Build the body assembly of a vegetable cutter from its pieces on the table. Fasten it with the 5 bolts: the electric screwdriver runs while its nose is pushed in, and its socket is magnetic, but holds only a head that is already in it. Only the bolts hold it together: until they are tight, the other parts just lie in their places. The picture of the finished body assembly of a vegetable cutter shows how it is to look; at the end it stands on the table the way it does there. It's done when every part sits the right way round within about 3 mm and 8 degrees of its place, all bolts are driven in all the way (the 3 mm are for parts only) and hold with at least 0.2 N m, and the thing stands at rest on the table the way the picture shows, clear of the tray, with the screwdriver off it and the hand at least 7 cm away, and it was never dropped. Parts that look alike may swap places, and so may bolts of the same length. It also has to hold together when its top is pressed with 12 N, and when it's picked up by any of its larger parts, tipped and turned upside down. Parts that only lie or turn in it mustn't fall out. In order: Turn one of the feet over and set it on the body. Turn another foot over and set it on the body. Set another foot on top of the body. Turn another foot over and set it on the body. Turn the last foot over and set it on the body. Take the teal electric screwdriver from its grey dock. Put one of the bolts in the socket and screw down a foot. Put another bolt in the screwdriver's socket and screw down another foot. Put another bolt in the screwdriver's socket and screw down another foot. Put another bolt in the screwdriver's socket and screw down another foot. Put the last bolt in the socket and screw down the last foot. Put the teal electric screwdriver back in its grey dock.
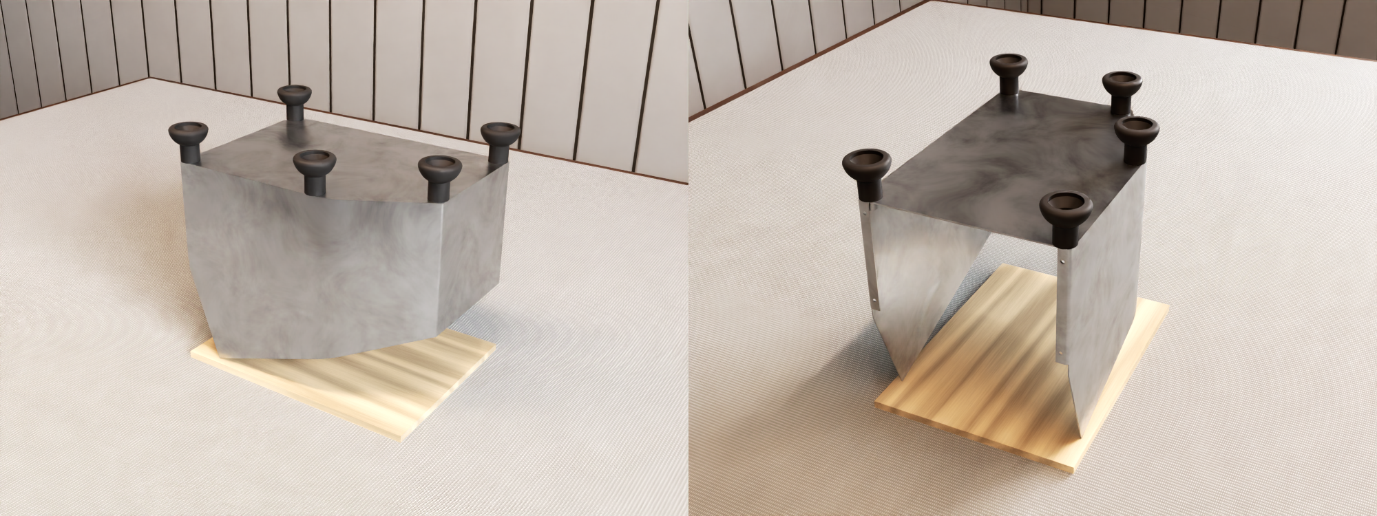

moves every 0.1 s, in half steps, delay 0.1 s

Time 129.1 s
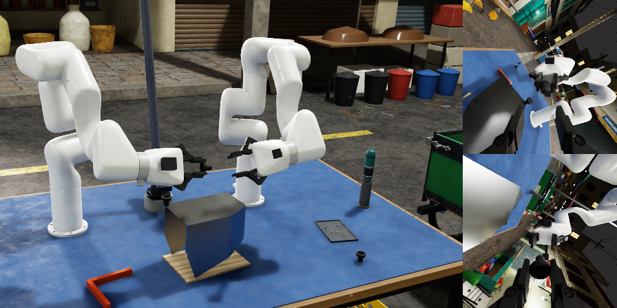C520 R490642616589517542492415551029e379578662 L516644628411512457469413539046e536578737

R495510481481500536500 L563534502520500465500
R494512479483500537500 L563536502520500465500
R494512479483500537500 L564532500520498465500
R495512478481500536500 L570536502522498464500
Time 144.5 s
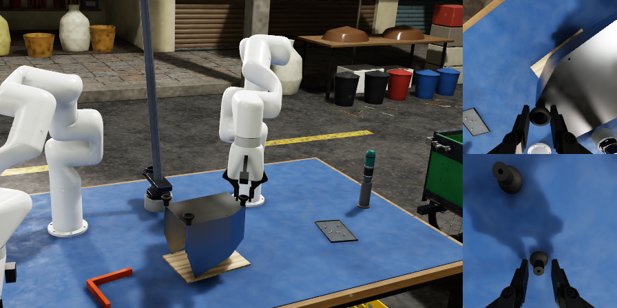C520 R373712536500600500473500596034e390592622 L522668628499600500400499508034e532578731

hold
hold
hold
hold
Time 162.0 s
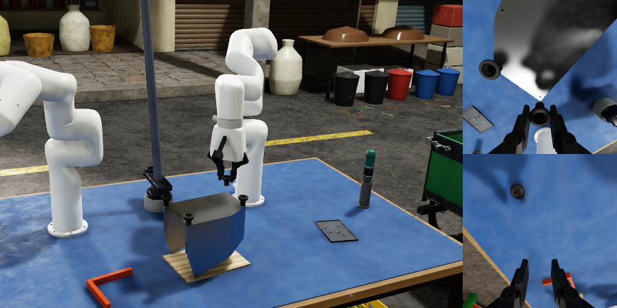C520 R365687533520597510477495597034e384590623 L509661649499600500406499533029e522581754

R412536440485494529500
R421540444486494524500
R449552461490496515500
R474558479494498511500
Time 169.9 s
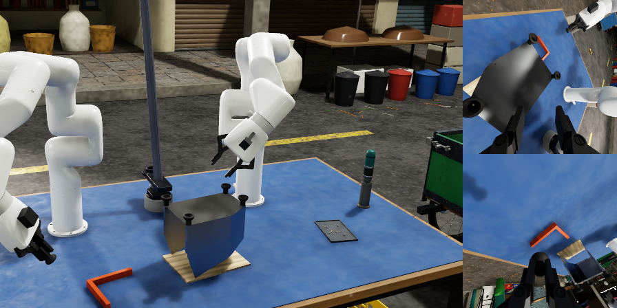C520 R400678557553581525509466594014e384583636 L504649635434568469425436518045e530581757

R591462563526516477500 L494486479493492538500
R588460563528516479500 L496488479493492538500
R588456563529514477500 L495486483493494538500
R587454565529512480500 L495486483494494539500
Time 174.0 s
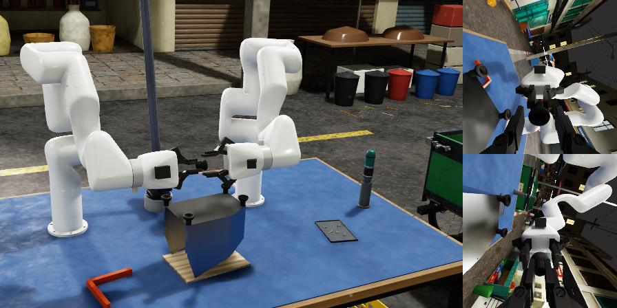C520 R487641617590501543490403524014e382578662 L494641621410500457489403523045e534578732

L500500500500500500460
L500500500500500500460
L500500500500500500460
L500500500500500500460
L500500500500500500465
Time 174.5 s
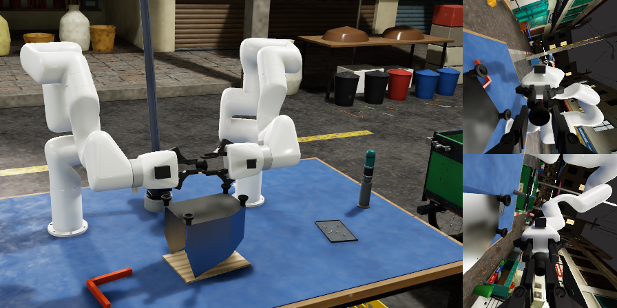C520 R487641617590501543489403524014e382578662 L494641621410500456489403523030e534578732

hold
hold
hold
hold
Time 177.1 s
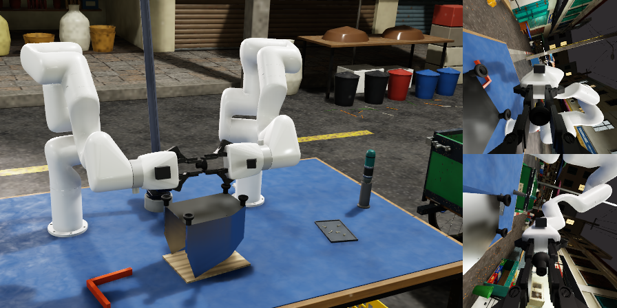C520 R487642617590501543489403524028e383578661 L494641621410500457489403523029e534578732

hold
L503500500
R490500497 L510500503
R479498491500500500510 L521502506500500497500
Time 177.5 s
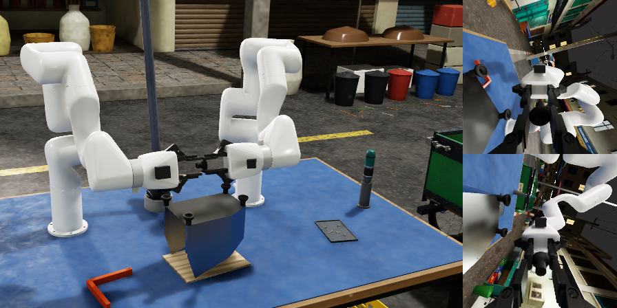C520 R487641617590501543489403524037e383578661 L494641621410500457489403523029e534578732

R458498476497500503500 L520506503503500487500
R441498468494500508500 L512508494507500475500
R433500456486500514500 L509508489509500466500
R437502454478498521500e477500515 L510510488510500462500
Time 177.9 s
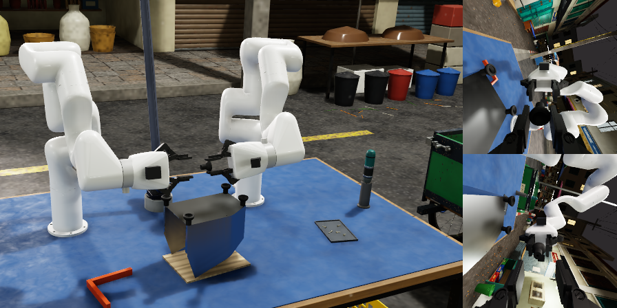C520 R479641613590503542492404525047e381578663 L497642621410508457481404521029e534578734

R441504452474496526500 L510512490511502460500
R444504455475496528500 L509510489511502460500
R445506456475496528500 L510510488511502460500
R447504455476496527500 L509510489513502462500
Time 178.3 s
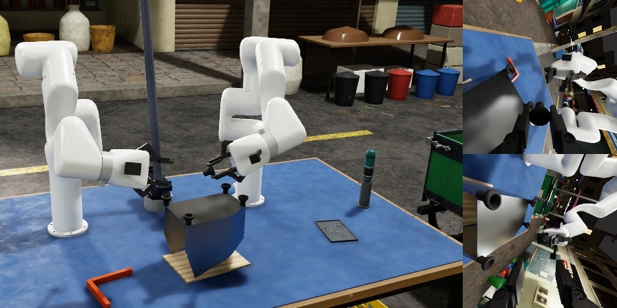C520 R466642604587525541507409541047e377578666 L500645619416535459456411514029e533578738

R447506455476496527500 L512510489513502462500
R445504456476494527500 L510512490513504462500
R444506458475494528500 L510512490513504462500
R444506458475494528500 L510510490513504462500
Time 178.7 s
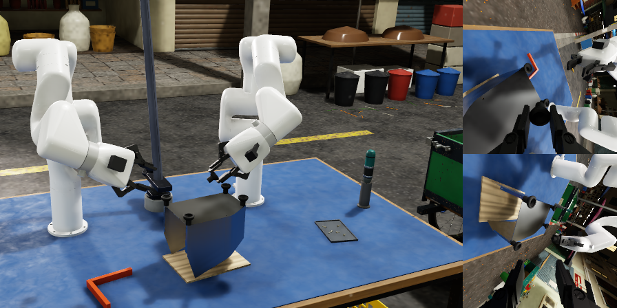C520 R455643595580547538521420556047e376578667 L502647617427559465435425508029e532578738

R449504461479492526500 L512510492513504462500
R455504466481492523500 L512512492513506462500
R464504474486496517500 L513510490513506462500
R477502484491498511500 L512510489516506461500
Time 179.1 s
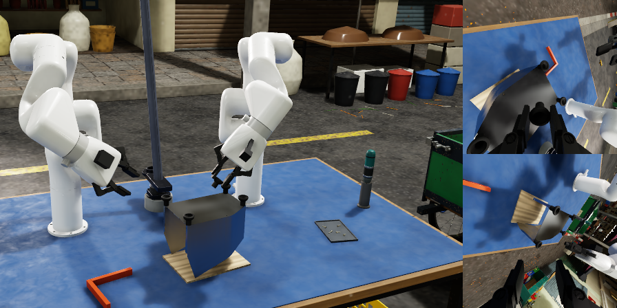C520 R443644586567568531532436570047e377578667 L504649615448582475415447505029e531578733

R491500492495498506500 L512510489514504463500
L512510489514506463500
L512508489514506463500
L510510490517506463500
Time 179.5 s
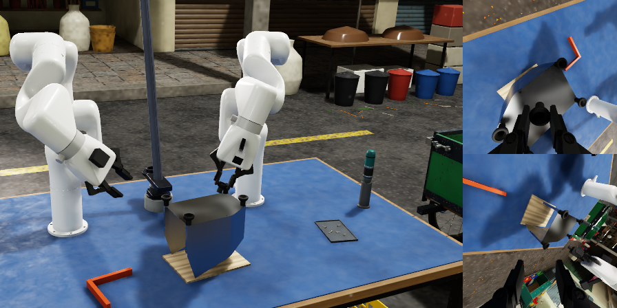C520 R441644584564571530534439572047e377578667 L507651613467593484405468504029e530578728

L509514492516506464500
L509518492516508464500
L506528492513506472500
L505540494509504482500
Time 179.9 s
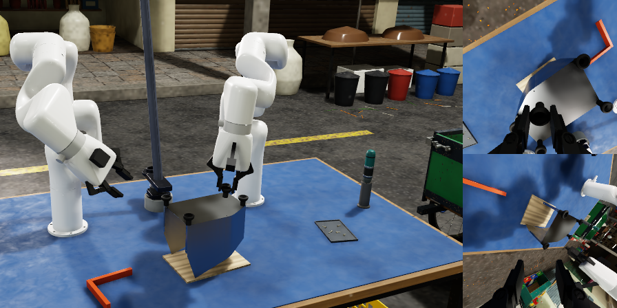C520 R441644584564571530534439572047e377578667 L509654611491600496401492506029e528580719

L504538498
L500526500
L499512502
hold
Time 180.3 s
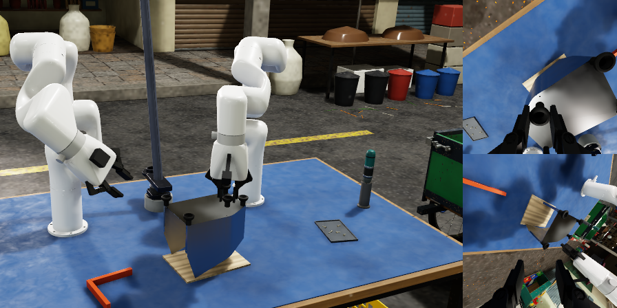C520 R441644584564571530534439572047e377578667 L510660610500600500400500508029e527581714

L500500500
hold
hold
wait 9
L500508500
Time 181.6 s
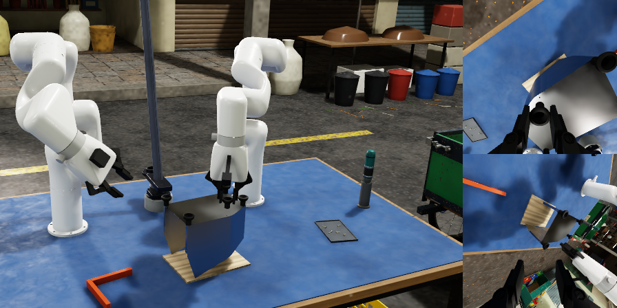C520 R441644584564571530534439572047e377578667 L510661610499600500400499508029e527581714

L501516498
L501524498
L501524498
L498520499
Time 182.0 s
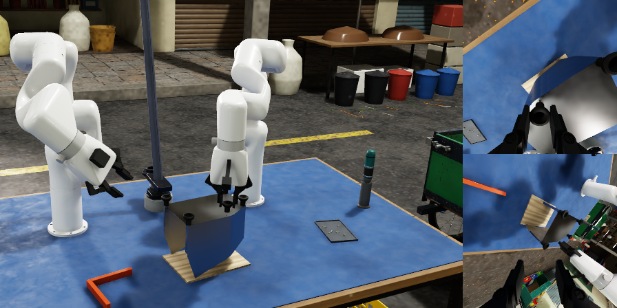C520 R441644584564571530534439572047e377578667 L510665610499600500400499508029e527581713

L500516500498500499515
hold
L500502500500500500500
hold
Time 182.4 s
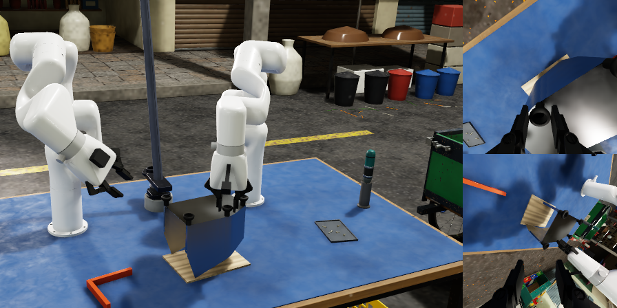C520 R441644584564571530534439572047e377578667 L510667610500600500400500508037e527581713

hold
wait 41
L500498500
L500486500
L504470501500498500514
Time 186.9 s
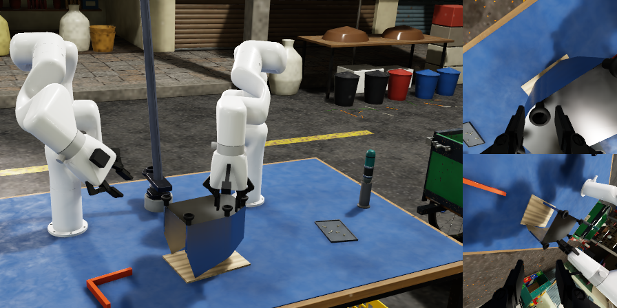C520 R441644584564571530534439572047e377578667 L510667610500600500400500507044e527581713

L522450505497488500500
L547444515497476500500
L575456525496462502500
L590482534497454503500
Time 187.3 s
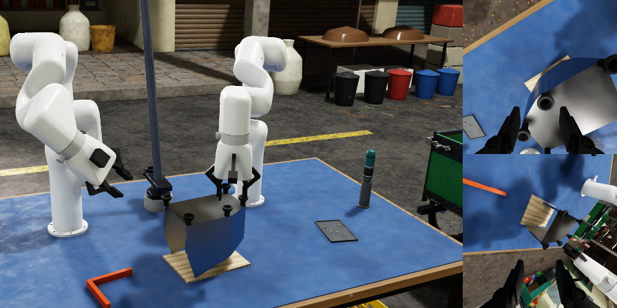C520 R441644584564571530534439572047e377578667 L514659611500600498400500499058e528580717

L598498535496452505500
L596498534495452503500
L598496535495452503500
L599498536496450505500
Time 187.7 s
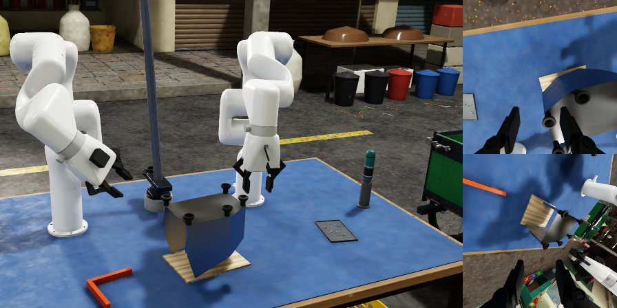C520 R441644584564571530534439572047e377578667 L533656618498600495406496467058e530578727

L596494534496452505500
L599494533496450505500
L597494532495452506500
L602494533495450506500
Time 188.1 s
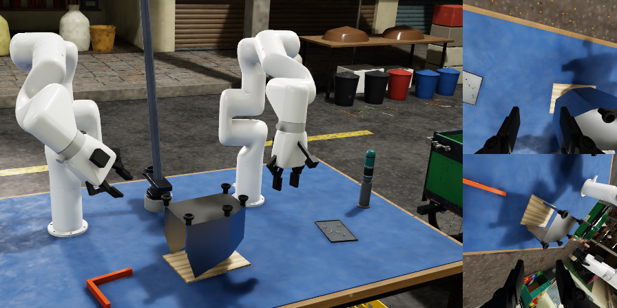C520 R441644584564571530534439572047e377578667 L553655625497600491423492437058e532578733

L599496536497452507500
L595494538495452509500
L593492541494452508500
L589494546492454509500
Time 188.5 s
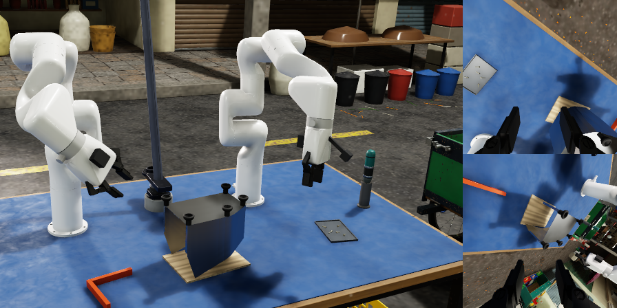C520 R441644584564571530534439572047e377578667 L574654632496599487450486414058e532578737

L588494553491454511500
L589494562492452514500
L584492562490454512500e503502525
L580494567489456514500
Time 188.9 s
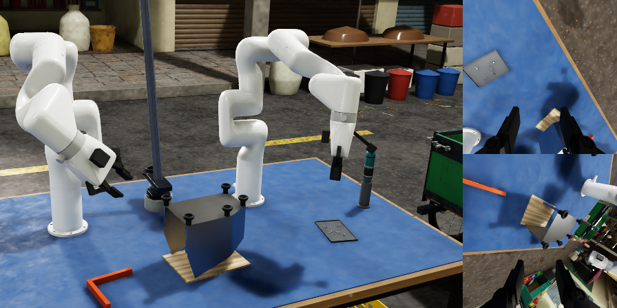C520 R441644584564571530534439572047e377578667 L592653643494598479483478404058e532578740

L575494573487458516500
L573492582486458517500
L571496593485458519500
L563500597484462520500
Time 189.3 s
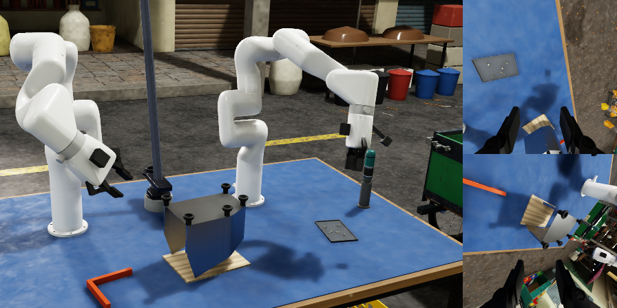C520 R441644584564571530534439572047e377578667 L608651658491594468516470406058e532579745

L558496603482466522500
L551492603482470522500
L542490604482472522500
L540490607481472523500
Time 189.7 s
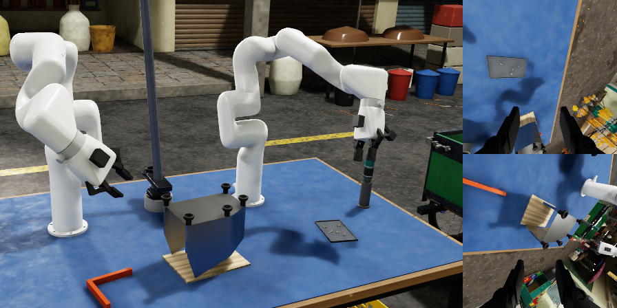C520 R441644584564571530534439572047e377578667 L620650678487588454543463417058e531579749

L539492611481476523500
L536494611481478523500
L538496613480478525500
L537498610481480526500
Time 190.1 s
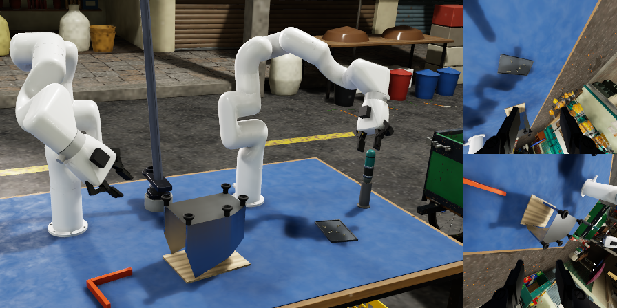C520 R441644584564571530534439572047e377578667 L628649701483579440563462432058e534579748

L537496607481480526500
L536488606481482526500
L534490604480482528500
L534500604481484531500
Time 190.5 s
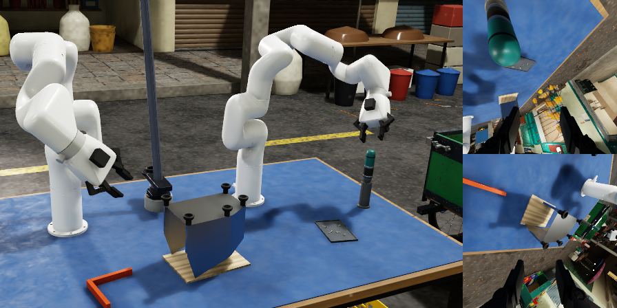C520 R441644584564571530534439572047e377578667 L635647723481567428578467448058e553582730

L532516603478484534500
L530540591473484537500
L520570568469484539500
L512594536468488536500
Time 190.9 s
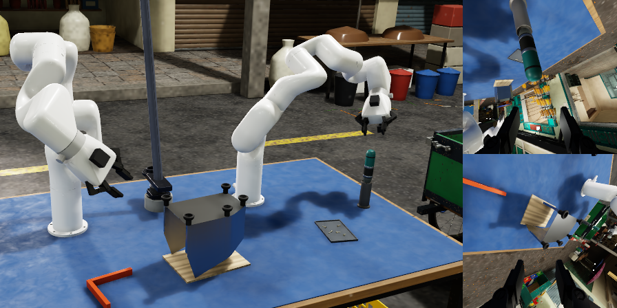C520 R441644584564571530534439572047e377578667 L642649744477551417590479462058e579597734

L505610504471492533500
R500500500 L498612486473494527500e549574522
L495602478477494522500
L494584482483496517500
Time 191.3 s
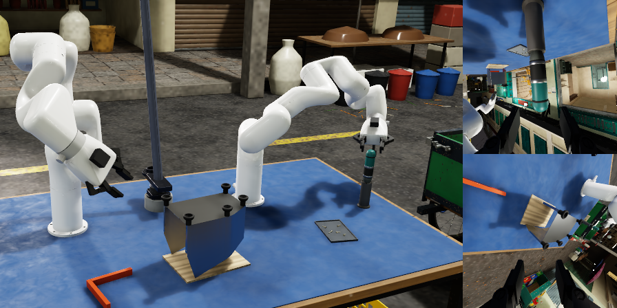C520 R441644584564571530534439572047e377578667 L643669748474528408595494471058e593613743

L496556492491498511500
L499534492495500506500
L500514497
hold
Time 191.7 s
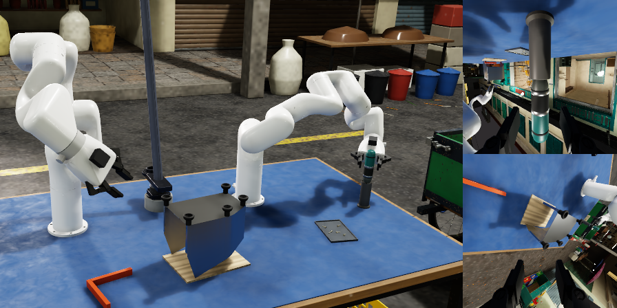C520 R441644584564571530534439572047e377578667 L643682745473517405596500472058e597621745

hold
hold
hold
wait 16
L499500494
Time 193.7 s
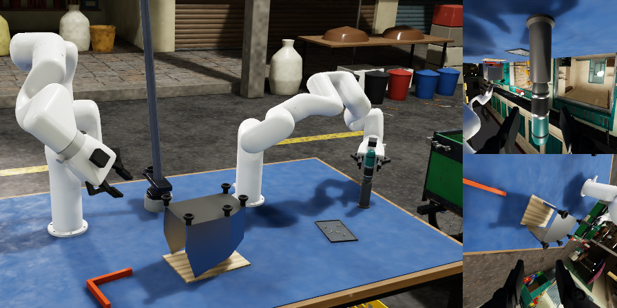C520 R441644584564571530534439572047e377578667 L642683745473517405596500473058e597621745

L497504485
L492508468
L485512449
L484514441e493480451
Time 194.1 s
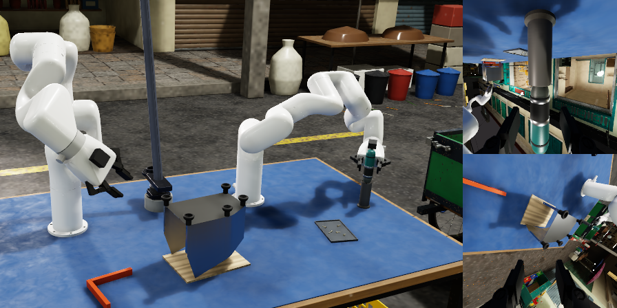C520 R441644584564571530534439572047e377578667 L641684739473517405596500473058e596619741

L486510453
L490506474
L496502489
hold
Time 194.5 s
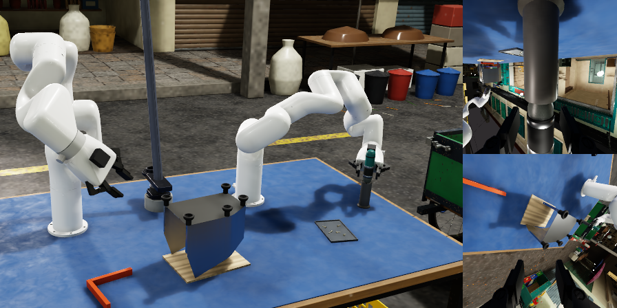C520 R441644584564571530534439572047e377578667 L639686732473517405596500473058e596617736

hold
L500500500500500500460
L500500500500500500460
L500500500500500500460
L500500500500500500460
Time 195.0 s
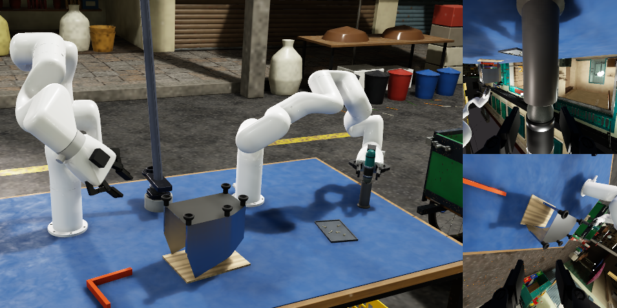C520 R441644584564571530534439572047e377578667 L639686732473517405596500473054e596617736

L500500500500500500460
L500500500500500500464
hold
hold
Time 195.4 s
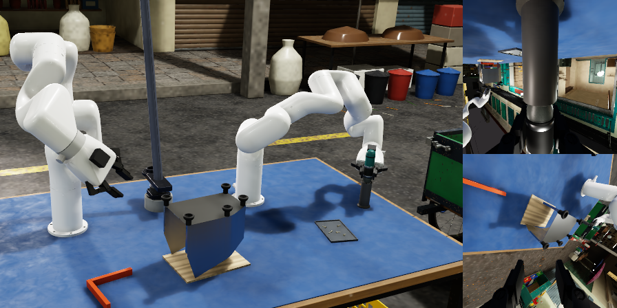C520 R441644584564571530534439572047e377578667 L639686732473517405596500473034e596617736

hold
hold
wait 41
R500500500500500500512 L500496500
R503496503497496500500 L500486500
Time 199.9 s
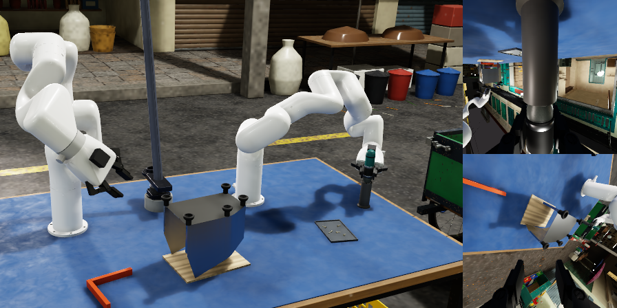C520 R441644584564571530534439572047e377578667 L639686732473517405596500473034e596617736

R508492506491492498500 L500470500
R515484510481486498500 L500442500
R518480512476482498500 L500422500
R523474516471476497500 L502408501
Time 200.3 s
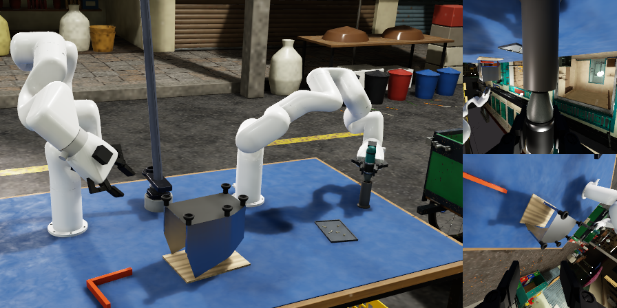C520 R443643585563572529530444577059e376578668 L639681732473517405596501473034e594614735

R523474516468476498500 L502406501e473460496
R527472517467472496500 L498402496
R526474519467472499500 L487408487498502499500
R525478517469472501500 L456434465498508499500
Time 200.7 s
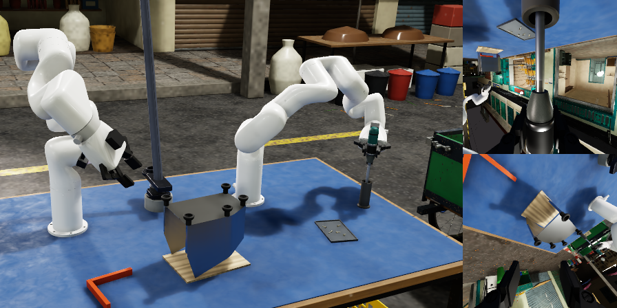C520 R448637589559577523511464593059e373579674 L638659731473518405596500473034e585602734

R526474516470472499500 L428464442500514500500
R523476516470472499500 L411478429500518500500
R528470520469472501500 L412480431500516500500e426446471
R526470519470472502500 L409480432500518500500
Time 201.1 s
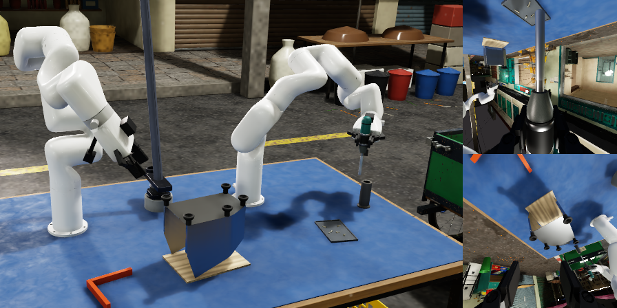C520 R453632592556581518494482598059e372580677 L626652722466517407594500466034e575594730

R529472518472470503500 L409480432500518500500
R526472516472470503500 L409480434500518500500
R526472519470468502500 L406480432500516500500
R526474519472470503500 L407480430500516500500
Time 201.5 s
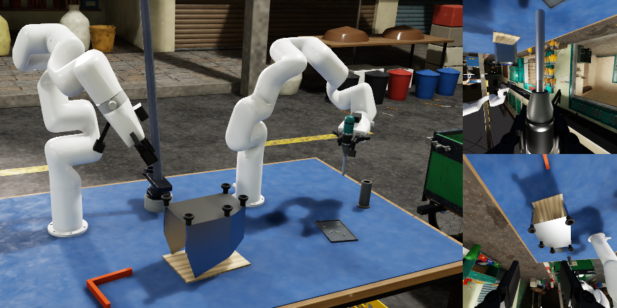C520 R459626596551586511470506595059e370580679 L605648706454516413588500453034e551581732

R525474517472470503500 L415480434501516498500
R529472518472470506500 L415480434501516498500
R524472514472470506500 L412480434501516498500
R529474518474468507500 L415480437500514500500
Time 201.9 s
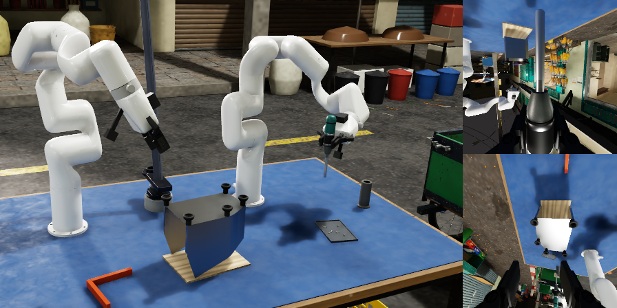C520 R464621599547588505453521586059e369581680 L589644693445516418583500444034e536579745

R524474514474468507500 L413478433500516500500
R526474519474468507500 L416478435500516500500
R525474517475468508500 L413478435500516500500
R525472517475466508500 L412480434500516500500
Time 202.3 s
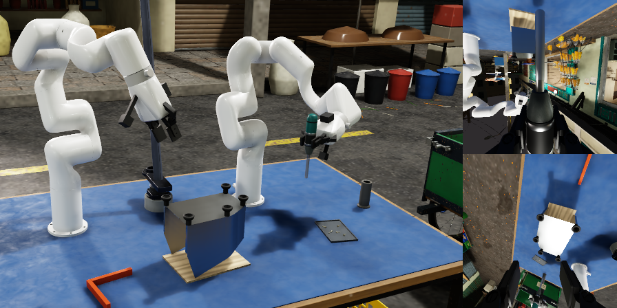C520 R469615603542591498434532568059e370580679 L571641680436516425576500435034e523581756

R526472516475466508500 L415480437500514500500
R526472516475468508500 L412480434500514500500
R528472520477468510500 L413482435499514502500
R526472519477468512500 L413482433499514502500
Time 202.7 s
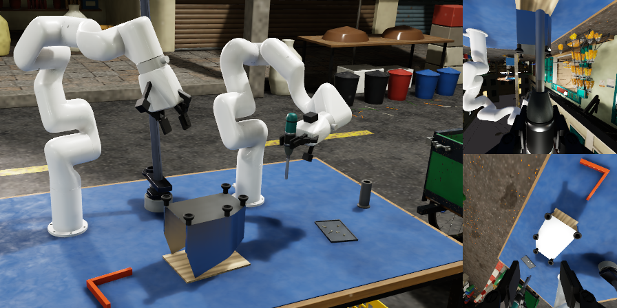C520 R475610606538592492418538543059e371580677 L553637666428517433568500427034e517584762

R526474519477466512500 L414480431497514500500
R528474520477466512500 L413476430498514499500
R526474516479468514500 L412476431499516502500
R526476519480468515500 L414476431499514502500
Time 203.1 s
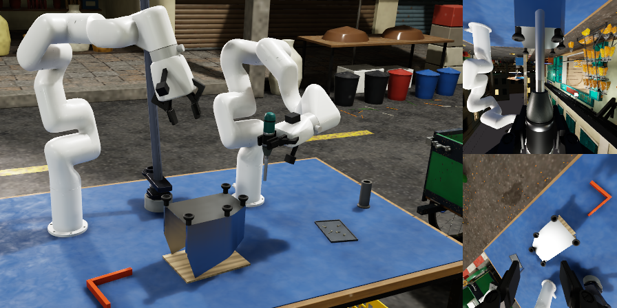C520 R480604610533593485408535516059e374579674 L535633652421517442559500419034e519584763

R526474519479466514500 L413480430499514502500
R527472517480466515500 L416476429497514500500
R527472517480466515500 L417478431499516502500
R527472517482466516500 L416476429499516502500
